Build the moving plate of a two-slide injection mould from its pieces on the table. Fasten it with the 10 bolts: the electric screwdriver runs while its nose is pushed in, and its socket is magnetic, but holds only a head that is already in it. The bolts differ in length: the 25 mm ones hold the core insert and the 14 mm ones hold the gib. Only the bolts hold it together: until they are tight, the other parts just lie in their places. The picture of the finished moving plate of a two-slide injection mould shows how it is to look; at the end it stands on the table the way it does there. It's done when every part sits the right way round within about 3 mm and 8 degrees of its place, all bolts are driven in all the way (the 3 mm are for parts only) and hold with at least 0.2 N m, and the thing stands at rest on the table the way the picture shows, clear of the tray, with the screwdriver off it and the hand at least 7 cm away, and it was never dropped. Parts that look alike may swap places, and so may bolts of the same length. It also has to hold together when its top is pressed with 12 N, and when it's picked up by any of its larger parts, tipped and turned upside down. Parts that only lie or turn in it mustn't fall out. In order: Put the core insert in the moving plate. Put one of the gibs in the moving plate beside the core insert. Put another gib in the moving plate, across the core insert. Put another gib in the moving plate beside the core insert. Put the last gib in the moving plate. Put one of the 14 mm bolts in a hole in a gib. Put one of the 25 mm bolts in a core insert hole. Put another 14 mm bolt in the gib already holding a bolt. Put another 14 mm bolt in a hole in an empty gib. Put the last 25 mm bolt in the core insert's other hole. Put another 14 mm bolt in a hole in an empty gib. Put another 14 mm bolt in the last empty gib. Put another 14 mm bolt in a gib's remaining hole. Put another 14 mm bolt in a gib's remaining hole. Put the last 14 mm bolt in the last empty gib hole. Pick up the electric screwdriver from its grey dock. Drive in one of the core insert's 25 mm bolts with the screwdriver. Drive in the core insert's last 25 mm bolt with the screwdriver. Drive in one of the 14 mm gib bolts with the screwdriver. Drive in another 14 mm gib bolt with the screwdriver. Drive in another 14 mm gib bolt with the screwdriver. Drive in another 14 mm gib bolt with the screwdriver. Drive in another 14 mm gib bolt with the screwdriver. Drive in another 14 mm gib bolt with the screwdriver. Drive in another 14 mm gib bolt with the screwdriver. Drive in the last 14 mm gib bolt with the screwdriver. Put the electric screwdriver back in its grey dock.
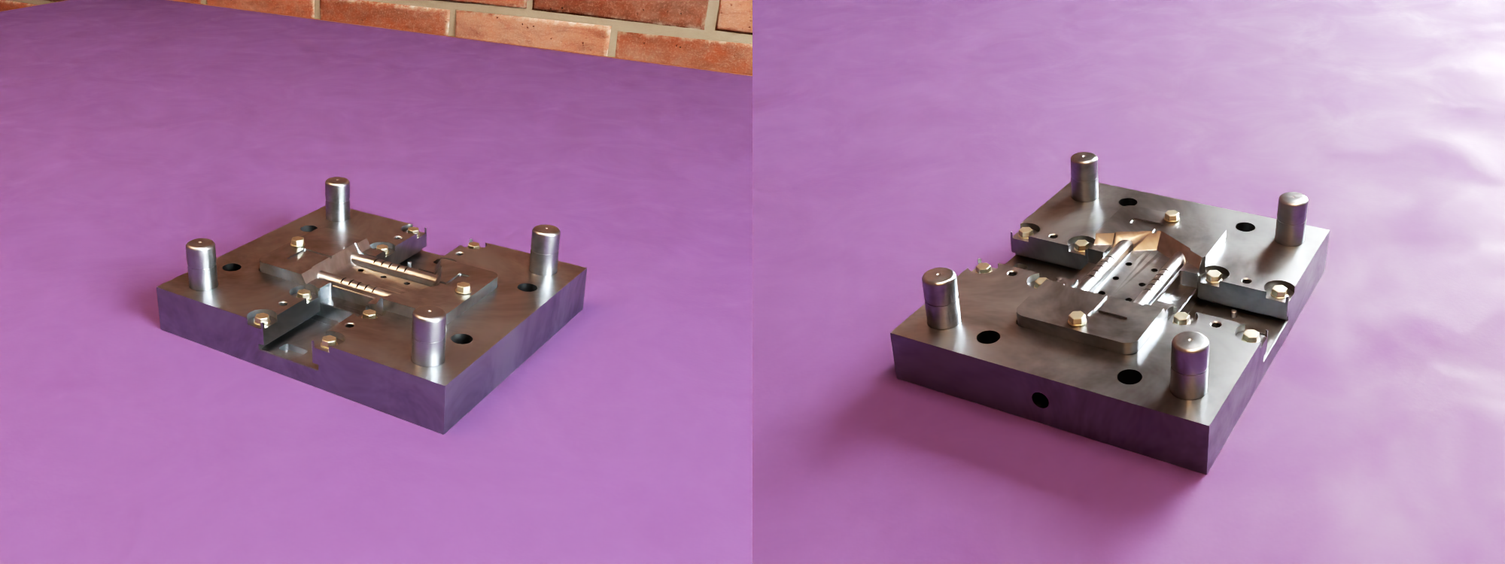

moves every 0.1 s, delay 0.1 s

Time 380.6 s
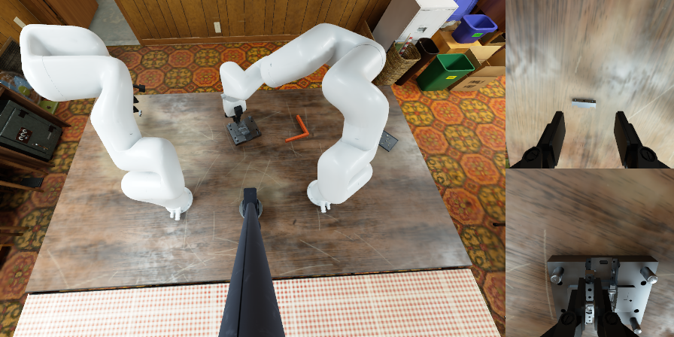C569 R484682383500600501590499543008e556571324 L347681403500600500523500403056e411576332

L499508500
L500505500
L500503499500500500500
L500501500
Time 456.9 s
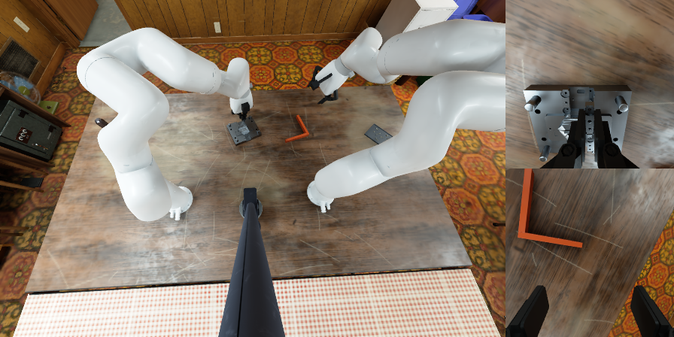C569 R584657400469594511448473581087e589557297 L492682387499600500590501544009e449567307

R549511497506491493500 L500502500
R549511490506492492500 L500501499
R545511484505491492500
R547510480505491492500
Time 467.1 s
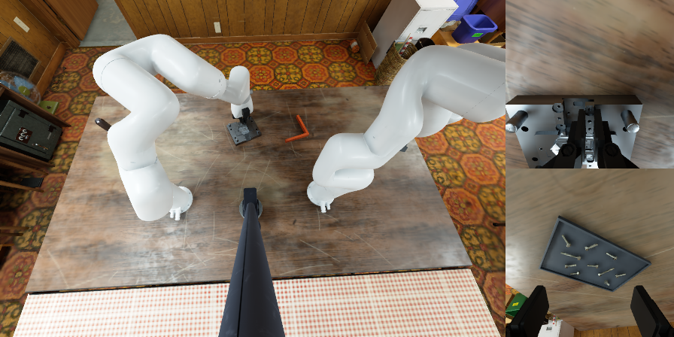C569 R677681362507595529404499528087e596561315 L492689387499600500590501543010e452570310

hold
hold
hold
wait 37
R499500502501498500460
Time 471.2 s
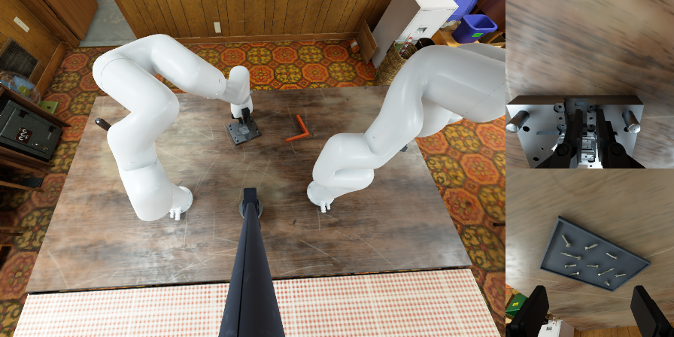C569 R677681362507595529404499528087e596561315 L492689387499600500590501543015e452570309

R499499505501496500460
R498498512501492500460
R497498519502487500460
R495499525504482500460
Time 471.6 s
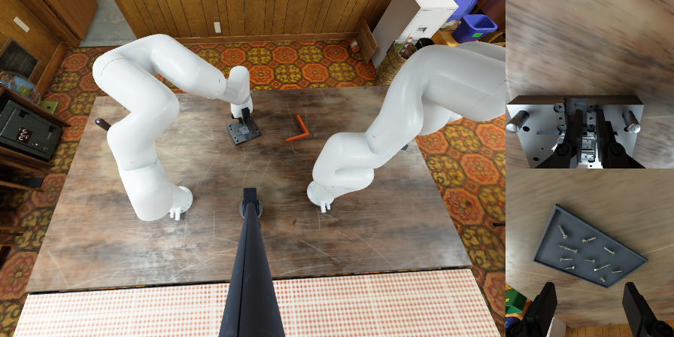C569 R676681367504595532401498516063e597562316 L492689387499600500590501543015e452570309

R495500529505479500460
R494501530506479500464
R495503525506482500500
R497504518504487500500
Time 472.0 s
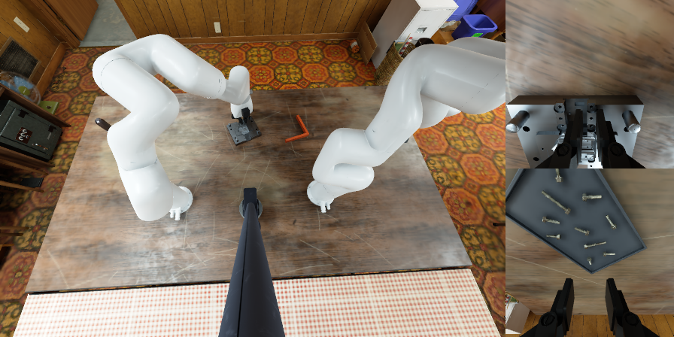C569 R673682378493592539401499486027e599565322 L492689387499600500590501543015e452570309

R498506512503492500500
R498507506502496500500
R500507500
R500505500
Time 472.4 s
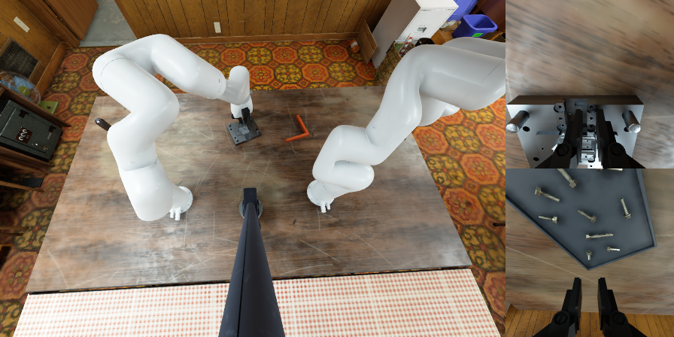C569 R673684382490591541402499479018e601567325 L492689387499600500590501543015e452570309

R500504500
hold
R500501500
hold
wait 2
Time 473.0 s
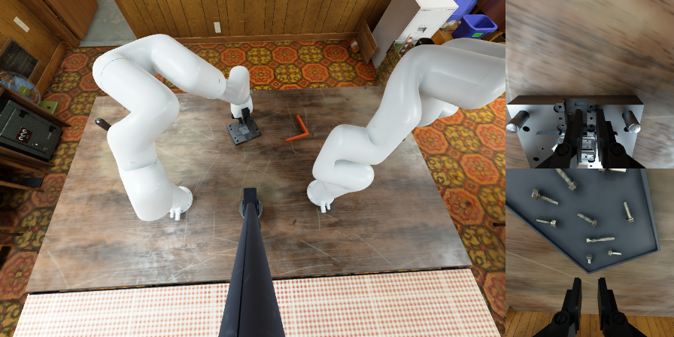C569 R673685382490591541402499479018e602567325 L492689387499600500590501543015e452570309

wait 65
R500500500500500500491
R500501500
R500503500
R500506499
R500507499
R500507499
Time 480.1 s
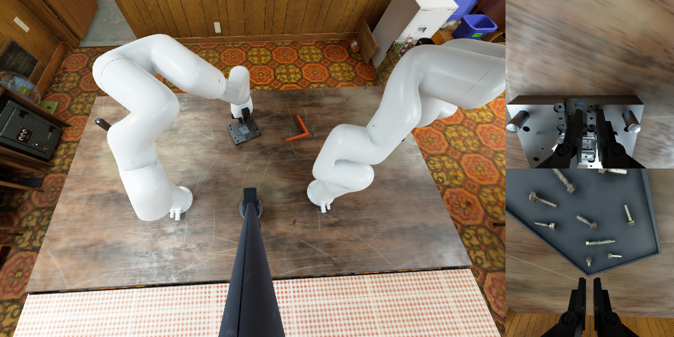C569 R673687381490591541402499479008e602568326 L492689387499600500590501543015e452570309

R500507500
R500507500
R499506500
R500504500
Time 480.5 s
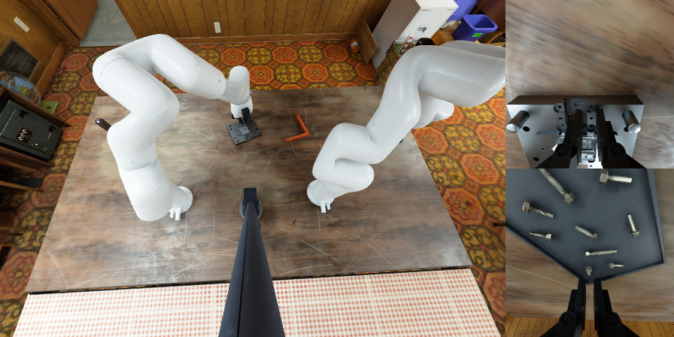C569 R673690381490591541402499479009e603569328 L492689387499600500590501543015e452570309

R500502500
R500502500500499500500
R499502500500498500500
R500502500500498500500
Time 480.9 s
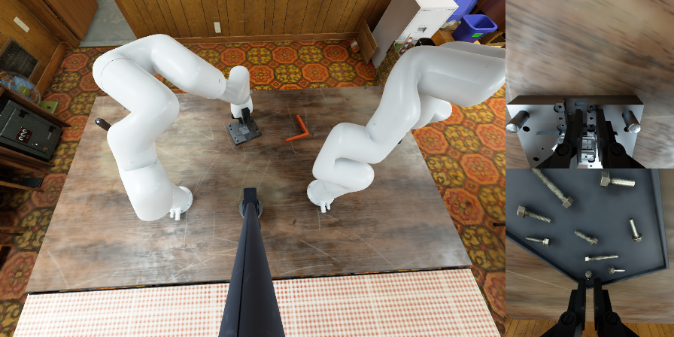C569 R672691381490591541402499478009e604570329 L492689387499600500590501543015e452570309

R501502500
R500502500
R500502500
hold
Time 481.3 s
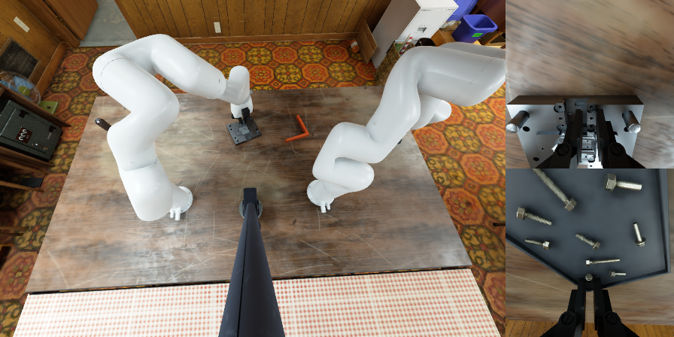C569 R673692381490591541403499477009e604570329 L492689387499600500590501543015e452570310

hold
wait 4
Re511497489
hold
hold
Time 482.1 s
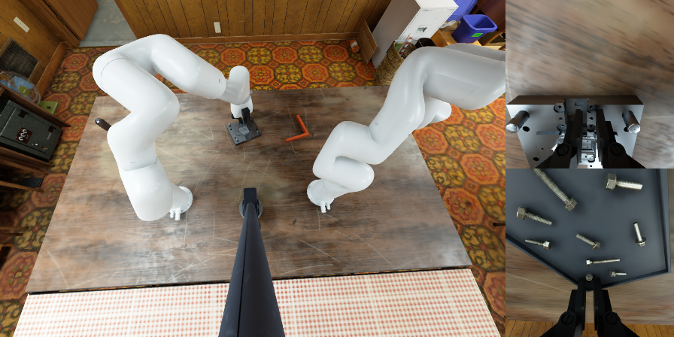C569 R673692381490591540403499477008e606569326 L492689387499600500590501543015e452570310

R499502500500500500495
hold
hold
R500501500500500500494
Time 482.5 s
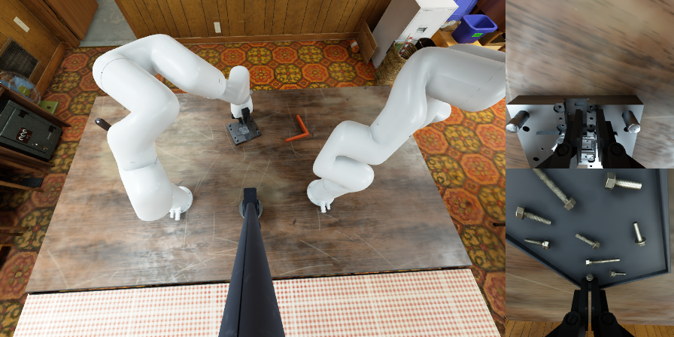C569 R672692381490591540403499477002e606569326 L492689387499600500590501543015e452570310

hold
hold
hold
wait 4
Re504499496
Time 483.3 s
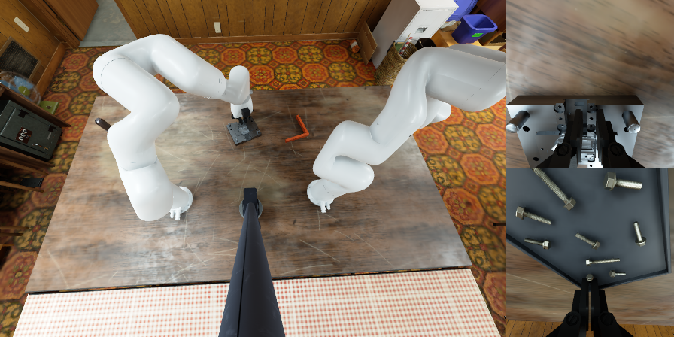C569 R672692381490591540403499477002e606569326 L492689387499600500590501543015e452570310

hold
hold
hold
hold
hold
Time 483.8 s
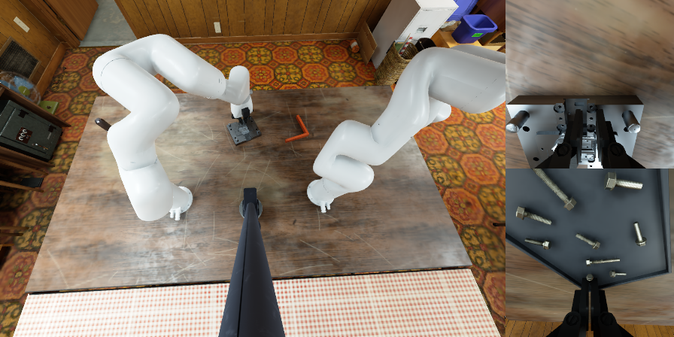C569 R673692381490591540403499477002e607569325 L492689387499600500590501543015e452570310

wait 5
R500498500 L501498500
R500494500 L501493500
R499488501 L502488501500501499500
R497483501500501501500 L503484502500502498500
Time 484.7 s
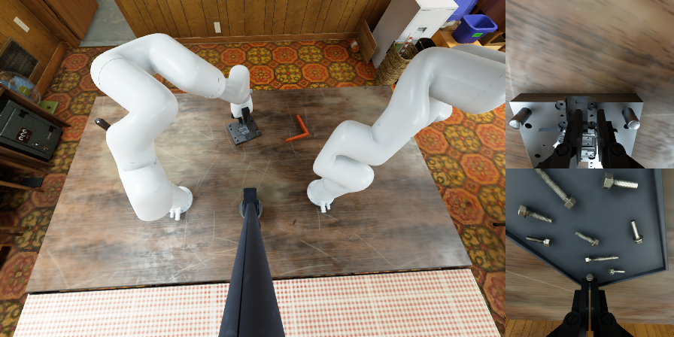C569 R672690381490591540403499477002e606568324 L492687387499600499590501543016e451569309

R490481501498503504500 L504483501500505498500
R483480501497505506500 L506481500500508497500
R472482502496508509500 L508482498501512496500
R464485501494511511500 L509483499501515495500
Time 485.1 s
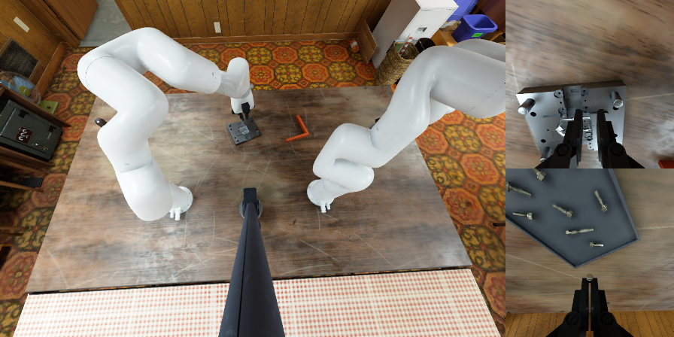C569 R665682382485591538402490485002e601563317 L494679387504600500595496532016e447566307

R454488501492514513500 L513485498502518494500
R446492500491515515500 L514487499502520493500
R443494498490516516500 L515488498503522491500
R444496498490516515500 L514490499504523491500
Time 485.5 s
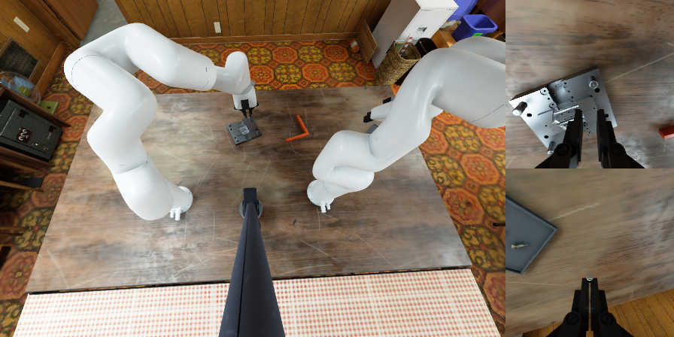C569 R646678382475591532404472505002e596560310 L499674386512599501599488507016e444565306

R445496499489516514500 L515491498505523491500
R444495500488516515500 L517490497506524491500
R447494501488516514500 L516490498507523492500
R445496500487515514500 L516490497507523492500
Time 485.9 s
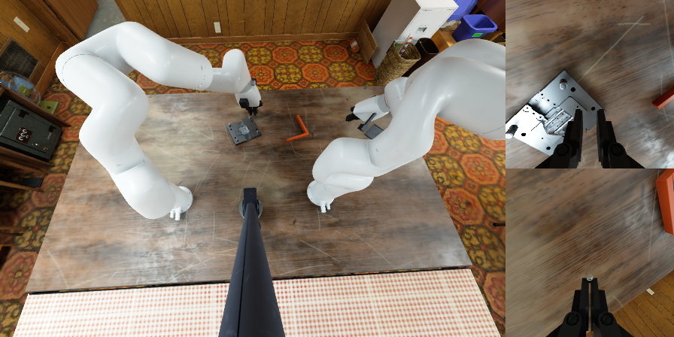C569 R620676381461589523419455537002e592557300 L507669385527596502591475467016e440563305

R447496501487515513500 L515489497508523491500
R447496500486515513500 L514489498509523491500
R447495500485515513500 L515490498510523492500
R447494501485515512500 L516490498510522492500
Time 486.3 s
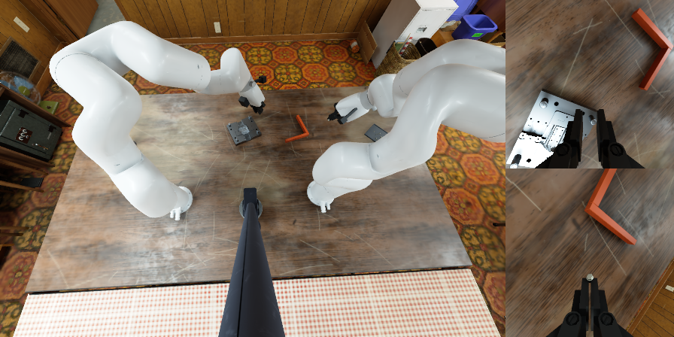C569 R600674381451586516436452560002e590557298 L512665384538593503574472439016e439562304

R447495502485515512500 L515489499511521491500
R446495502484514511500 L516489498511521491500
R447495503484514511500 L516490497512521492500
R446494503483513511500 L516490497513520492500
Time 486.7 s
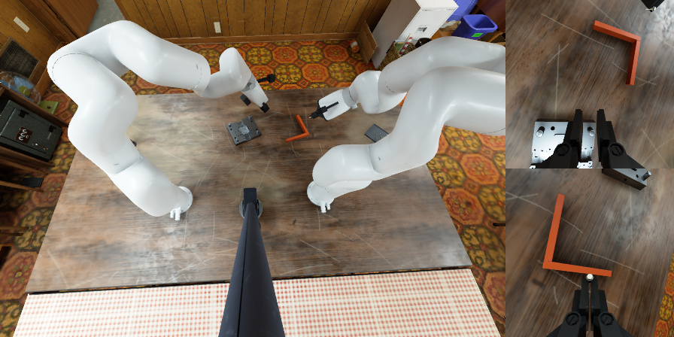C569 R574672382438578508462462584002e587557298 L520660383551586503543478413016e437562304

R447494502483513510500 L515490498513519493500
R445494502483513510500 L514492498513518493500
R448495501483512509500 L511496499511515494500
R451496501483511508500 L509500499509512495500
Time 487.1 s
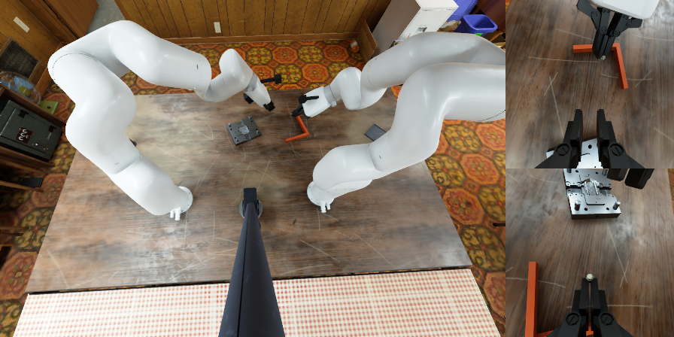C569 R551670383429570500483482597002e585557302 L526657382560580504517492402016e437562304

R457498502486509506500 L507502499507508496500
R464502500489507505500 L504503500505505497500
R473504500493504504500 L502504499503504499500
R481505499496502502500 L500505500
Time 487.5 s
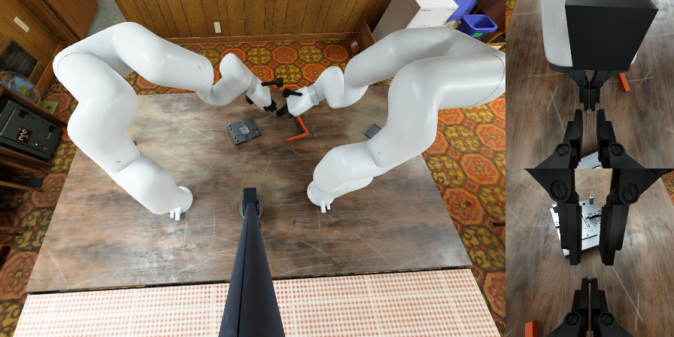C569 R535670383424564496494499600002e582558308 L528658382564577504507499400016e438563305

R489505499 L500504500501501499500
R494503500500501500500 L499504500
R497503499 L499503500500500500500
R498501499 L500502500
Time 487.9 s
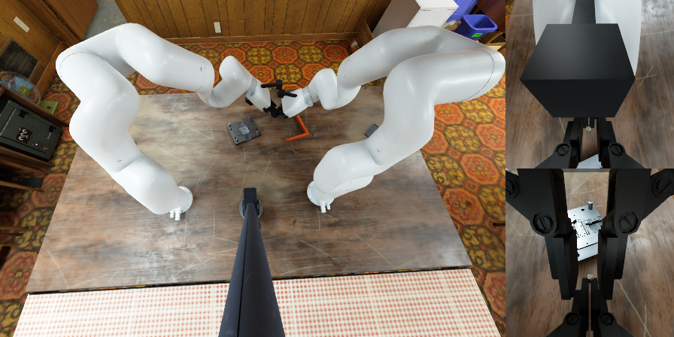C569 R532671383423564496495500600002e581559309 L528660382565576504506500400016e438563306

L500501501
L500501500
hold
hold
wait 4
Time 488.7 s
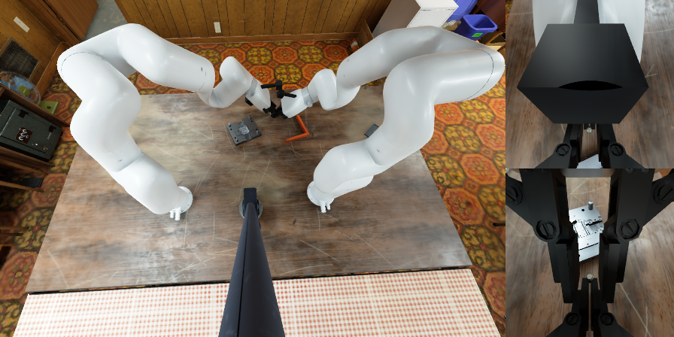C569 R531671383423564496495500600002e581559309 L528660382564576504506500400016e438563306

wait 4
L500501500500500500495
L500503501
L499506501
L499508501
L499508500
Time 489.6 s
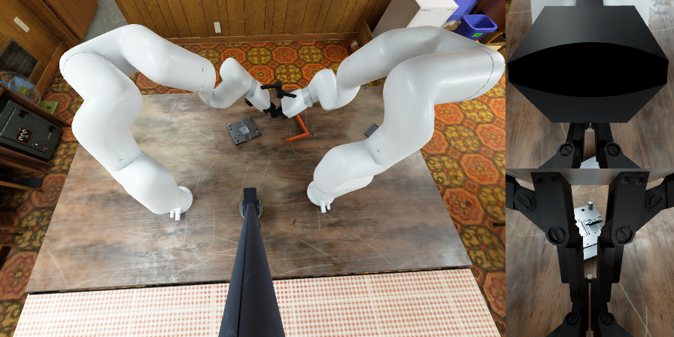C569 R531671383423564496495500600002e581559309 L527662383564576504506500400011e439564307

L500507500
L500505500
L500503500
L500502500
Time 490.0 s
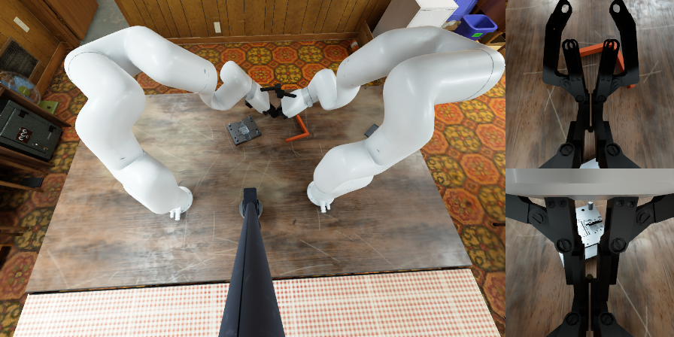C569 R531671383423564496495500600002e581559309 L527664383564576504506500400011e439564308

L499502500
hold
L500501500
L500501500
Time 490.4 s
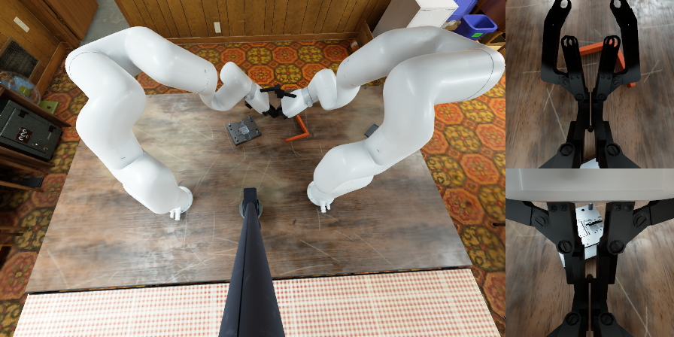C569 R531671383423564496495500600002e581559309 L527665383564576504506500400011e439564309

L500502500
L500502500
L500502500
hold
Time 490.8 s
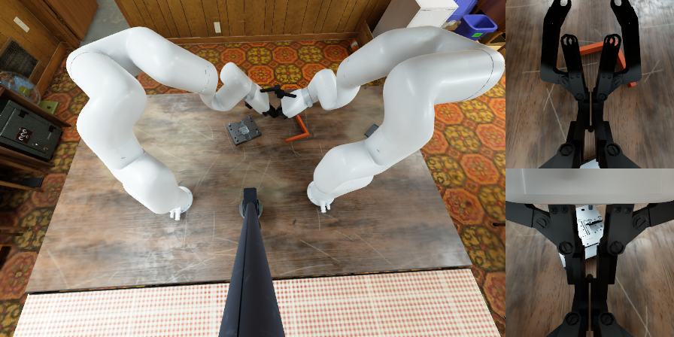C569 R531672383423564496495500600002e581559309 L527666383564576504506500400011e440564309

hold
hold
L500502500
hold
hold
L500501500
hold
hold
hold
L500501500500500500489
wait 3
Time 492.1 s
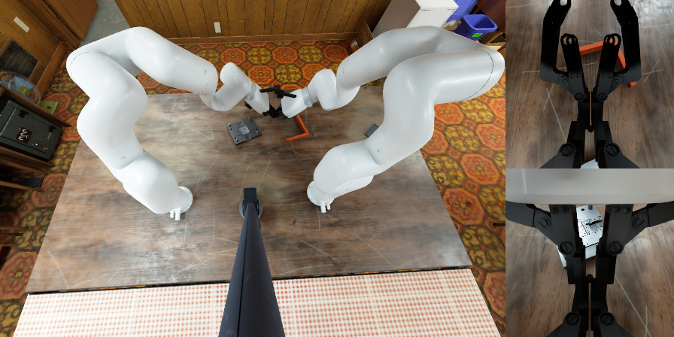C569 R531672383423564497496500600002e581559309 L527666383565576504506500400007e439564309

hold
hold
hold
hold
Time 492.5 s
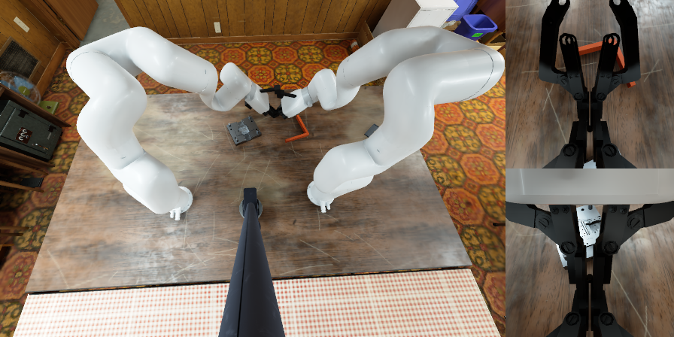C569 R531672383423564497496500600002e581559309 L527666382564576504506500400006e439564309

hold
hold
hold
Le489501510
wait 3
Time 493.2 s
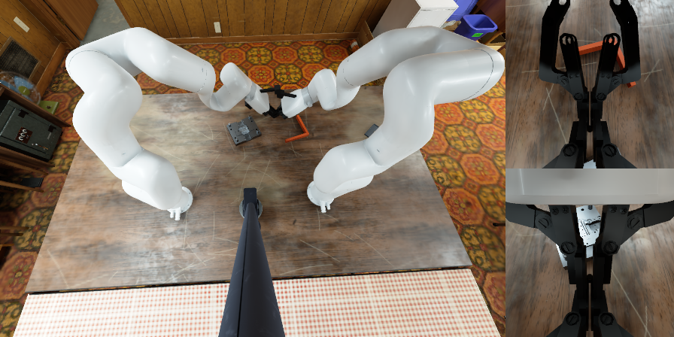C569 R531672383423564497496500600002e581559309 L527666382564576504506500400006e437565311

hold
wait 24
R500500500500500501514
R500500500500500501503
R500500499500500500500
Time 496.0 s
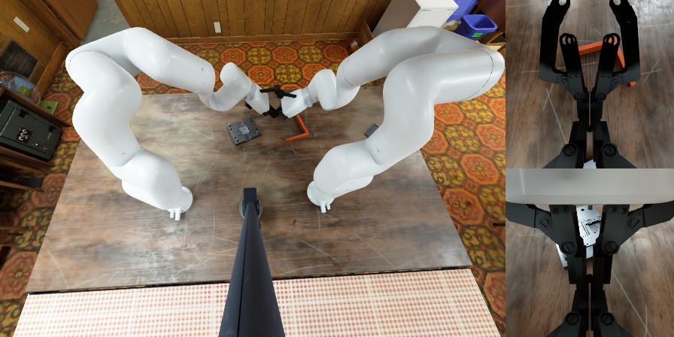C569 R531672383423564497496500600008e581559309 L527666383564576504506500400006e437565311

R500499500 L500499500
R501499500 L499498500
R504498500 L498497500
R508496500 L496496500
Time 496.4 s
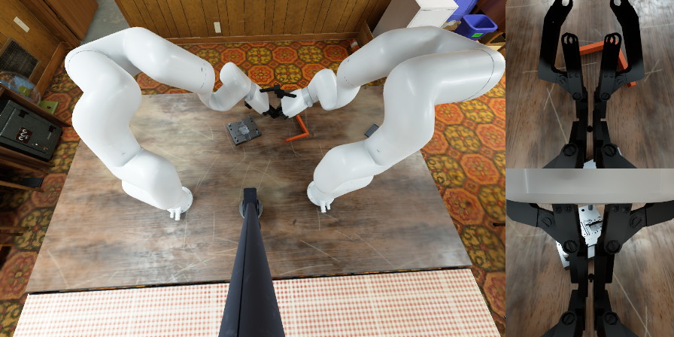C569 R532671383423564496495500600008e582559309 L526665383564576504506500400006e436564311

R512491501 L495495499
R516487501 L493495499500502501500
R524485502502498500500 L490498496500505502500
R529484504504496499510 L485502494501508503500
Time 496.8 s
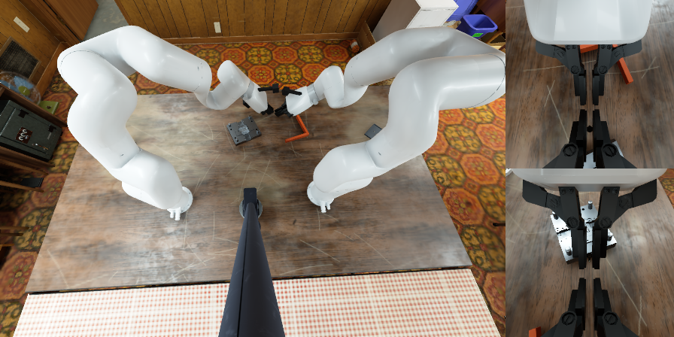C569 R539666383423564497495499600008e584558305 L523664382563577502503500400006e435563309

R535485509508493499500 L479507490501513504500
R537489512511489498500 L473510487501518505500
R542496515515485497500 L467515484501522505500
R544501518519481497500 L463518480501525505500
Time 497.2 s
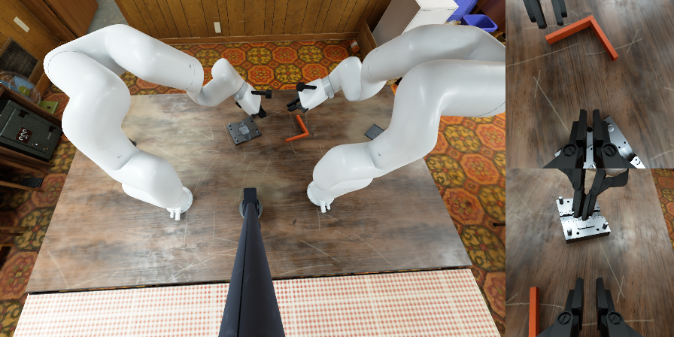C569 R554662388426567496479483596018e586558305 L513668376557581489478502402006e432562308

R547505520521479497500 L462519480500525504500
R546505520521478497500 L464519482499524502500
R547506519520478497500 L469519484498521501500
R549508519521478497500 L474518487498518501500
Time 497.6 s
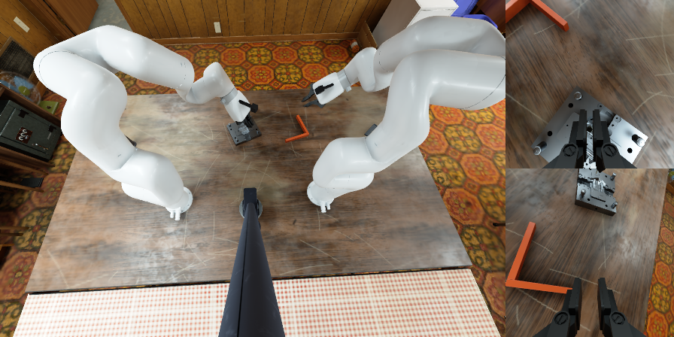C569 R575664396430571495450457575018e588560315 L497676368547583471447501415006e430563310

R549508519521477497500 L483516491499513501500
R547507519520477496500 L491514494499507500500
R546507519519476496500 L497511498500503500500
R547508519519475497500 L499509499
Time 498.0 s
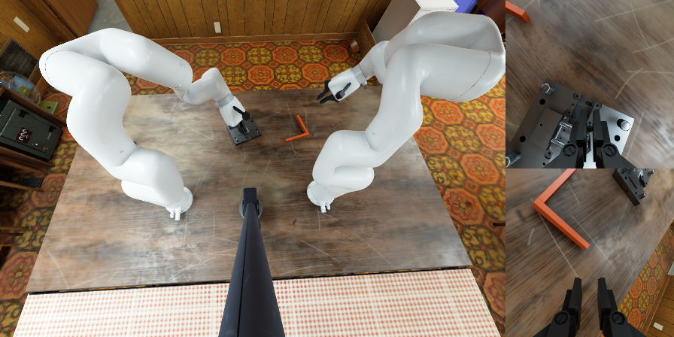C569 R595667405436577494427442537018e593565325 L492682366543583464436500423006e430564314

R545507516518476497500 L501505500
R546506513518476497500 L501503500
R544506506518475497500 L500502500
R541507499517474497500 L500501500
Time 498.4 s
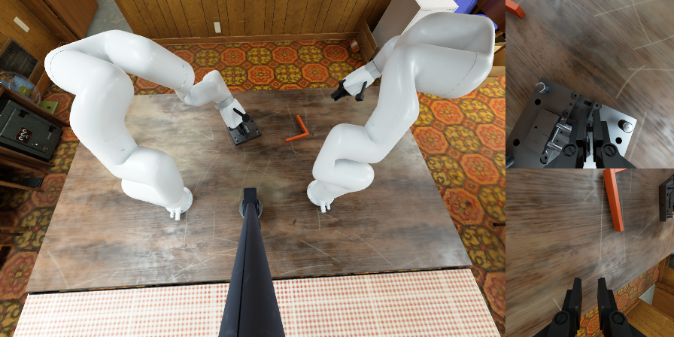C569 R615670410442581493420441493018e599571333 L493684366543583464436500423006e430565314

R539506492518474497500
R536507483517474497500
R536507477516473497500
R533506475515473497500
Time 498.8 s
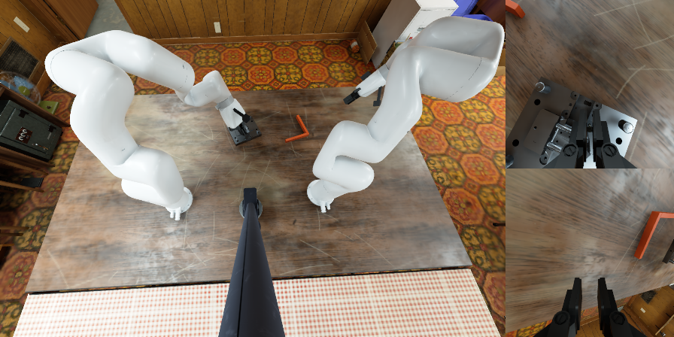C569 R631673404448585492429452448018e604572332 L493684366543583464436500423006e430565315

R533506473515473497500e504496492
R533507472514473497500
R532506472514472497500
R534505472513472497500
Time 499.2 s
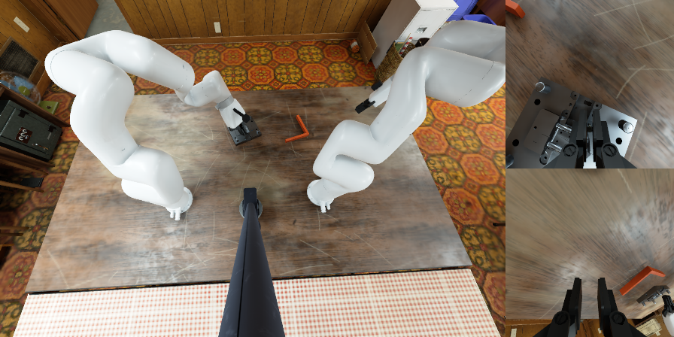C569 R645675392455589491456469416018e607571329 L493684366543583464436500423006e430565315

R534505473513472498500
R534507472512471498500
R535509472511472497500
R531509475511473498500
